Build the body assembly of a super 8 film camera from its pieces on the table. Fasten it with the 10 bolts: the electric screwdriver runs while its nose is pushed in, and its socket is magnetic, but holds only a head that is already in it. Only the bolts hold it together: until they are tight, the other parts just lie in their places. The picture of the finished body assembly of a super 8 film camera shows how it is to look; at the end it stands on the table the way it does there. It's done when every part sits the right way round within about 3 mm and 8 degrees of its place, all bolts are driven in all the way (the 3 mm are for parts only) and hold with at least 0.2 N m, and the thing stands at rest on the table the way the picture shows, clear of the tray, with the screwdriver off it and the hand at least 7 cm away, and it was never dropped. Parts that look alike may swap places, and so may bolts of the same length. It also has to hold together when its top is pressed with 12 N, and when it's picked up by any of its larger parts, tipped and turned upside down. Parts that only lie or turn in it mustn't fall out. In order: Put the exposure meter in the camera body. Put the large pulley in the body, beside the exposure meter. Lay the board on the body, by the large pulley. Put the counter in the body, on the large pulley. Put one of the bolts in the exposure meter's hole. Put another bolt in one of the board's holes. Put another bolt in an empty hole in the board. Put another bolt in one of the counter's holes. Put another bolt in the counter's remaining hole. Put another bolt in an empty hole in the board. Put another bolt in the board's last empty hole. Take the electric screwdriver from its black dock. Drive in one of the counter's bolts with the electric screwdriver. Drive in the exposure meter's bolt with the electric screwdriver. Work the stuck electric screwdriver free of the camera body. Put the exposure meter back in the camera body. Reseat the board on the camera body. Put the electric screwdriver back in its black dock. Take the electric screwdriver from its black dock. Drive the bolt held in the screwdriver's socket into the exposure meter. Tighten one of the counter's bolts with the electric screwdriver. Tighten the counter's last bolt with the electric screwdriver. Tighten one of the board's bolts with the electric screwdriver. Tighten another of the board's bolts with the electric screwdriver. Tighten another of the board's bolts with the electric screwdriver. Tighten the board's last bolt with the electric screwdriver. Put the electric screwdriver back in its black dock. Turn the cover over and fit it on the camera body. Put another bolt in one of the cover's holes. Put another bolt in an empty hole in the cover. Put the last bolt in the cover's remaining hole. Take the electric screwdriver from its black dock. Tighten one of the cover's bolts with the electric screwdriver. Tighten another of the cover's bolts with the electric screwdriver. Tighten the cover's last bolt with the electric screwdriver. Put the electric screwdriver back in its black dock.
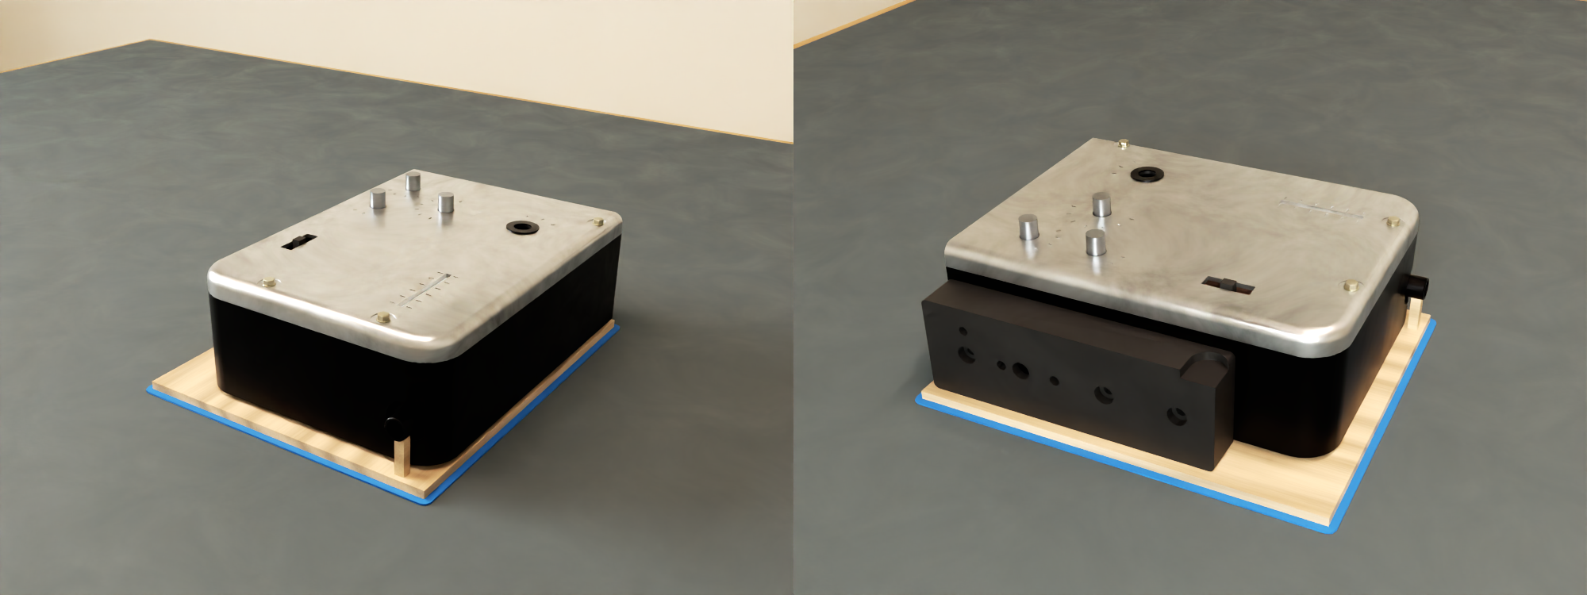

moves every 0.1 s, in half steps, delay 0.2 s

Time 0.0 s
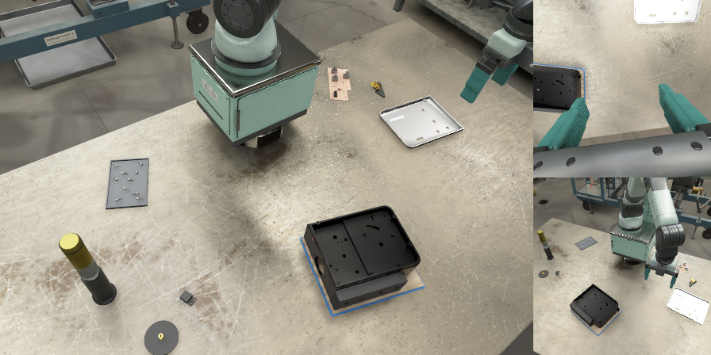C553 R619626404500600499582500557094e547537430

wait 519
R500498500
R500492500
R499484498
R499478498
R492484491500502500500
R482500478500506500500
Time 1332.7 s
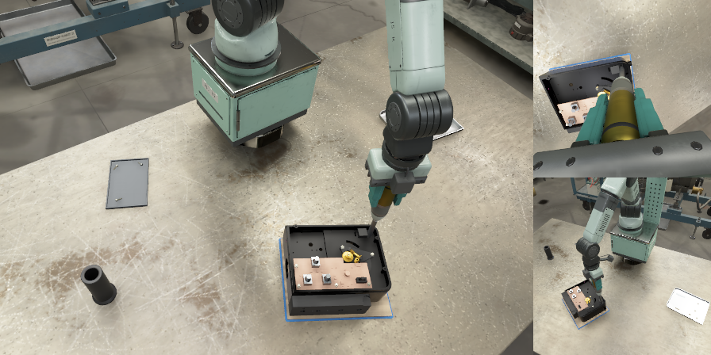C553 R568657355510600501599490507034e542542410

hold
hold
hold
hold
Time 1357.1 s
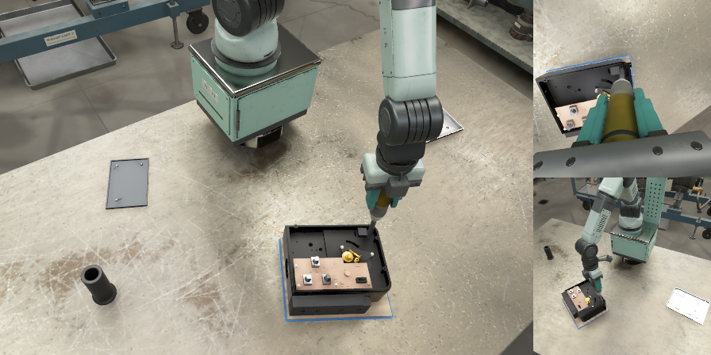C553 R567659355513599503599487507033e541543408

hold
hold
hold
hold
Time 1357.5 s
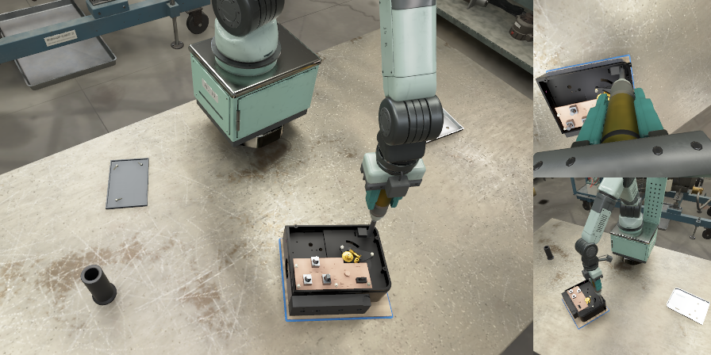C553 R567659355513599503599487507033e541542408

hold
hold
hold
hold
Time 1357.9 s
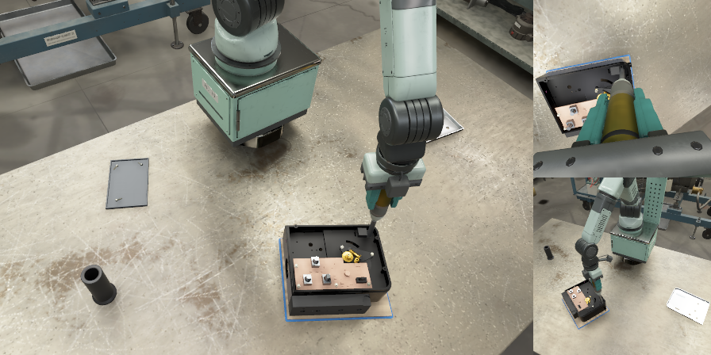C553 R567659355513599502599487507033e541542408

hold
hold
hold
hold
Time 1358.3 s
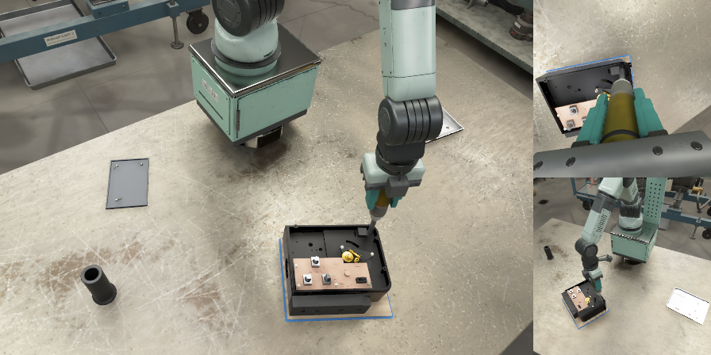C553 R567659355513599503599487507033e541542408

hold
hold
hold
hold
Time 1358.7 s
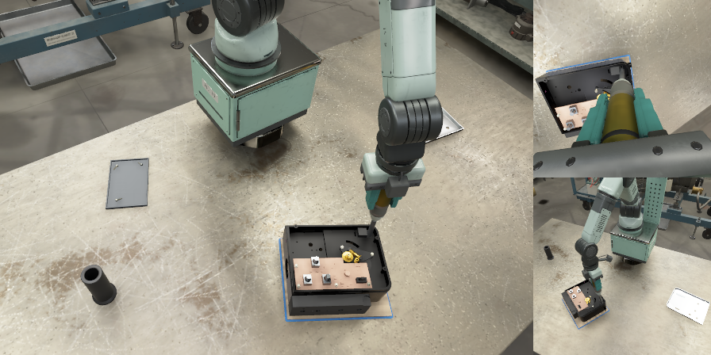C553 R567659355513599503599487507033e541542408

hold
hold
hold
hold
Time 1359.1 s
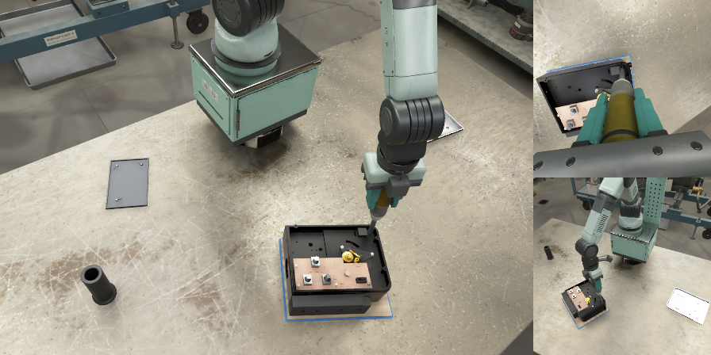C553 R567659355513599502599487507033e541542408

hold
hold
hold
hold
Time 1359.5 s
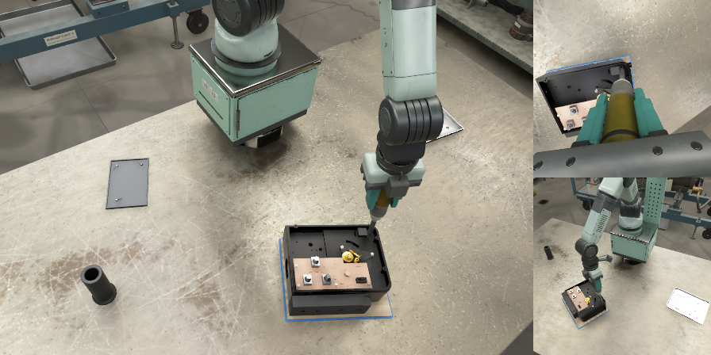C553 R567659355512599503599487507033e541542408

R503506501502502492500
R507506500501502494500
R507506500501500497500
R508506502501500497500
